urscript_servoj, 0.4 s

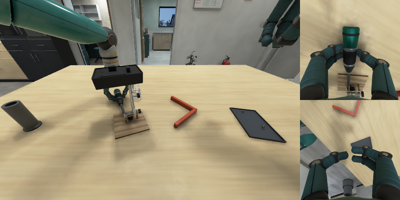R joints 76 71 -48 111 94 -102 88, 427 -254 253, -1 -1 -100, 87 -50 0, 6, tips 0 -12 129, 12 11 131, -12 11 131. L joints 86 29 -88 46 95 -70 146, 599 151 21, -1 0 -100, 39 -92 0, 28, tips 0 22 144, 12 -22 146, -12 -22 146. Torso joints 474. Base. Head 0 35. Camera 196 0 283, 82 0 -58, 0 -100 0
servoj([1.3298, 1.2320, -0.8335, 1.9457, 1.6469, -1.7863, 1.5352]) # right
rq_move(242) # right
set_thumb([0.000, -0.012, 0.129]) # right
set_index([0.012, 0.011, 0.131]) # right
set_middle([-0.012, 0.011, 0.131]) # right
servoj([1.4970, 0.5118, -1.5295, 0.7942, 1.6619, -1.2238, 2.5514]) # left
rq_move(199) # left
set_thumb([0.000, 0.022, 0.144]) # left
set_index([0.012, -0.022, 0.146]) # left
set_middle([-0.012, -0.022, 0.146]) # left
set_torso([0.474])
set_base([0.000, 0.000, 0.0000])
set_head([0.0011, 0.6126])

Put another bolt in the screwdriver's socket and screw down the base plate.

rq_move(241) # right
servoj([1.5021, 0.4742, -1.5120, 0.6828, 1.6754, -1.2465, 2.4660]) # left
rq_move(229) # left
set_thumb([0.000, -0.002, 0.134]) # left
set_index([0.012, -0.002, 0.138]) # left
set_middle([-0.012, -0.002, 0.138]) # left
set_base([0.000, 0.000, 0.0001])
